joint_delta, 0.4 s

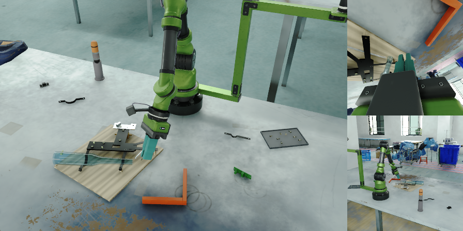R joints -9 16 5 128 -62 17 -76, 412 49 80, 48 -9 -87, 60 76 25, 6. Camera 1054 430 787, -73 -33 -60, -41 91 0

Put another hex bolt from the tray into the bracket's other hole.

R852502724464910589003494
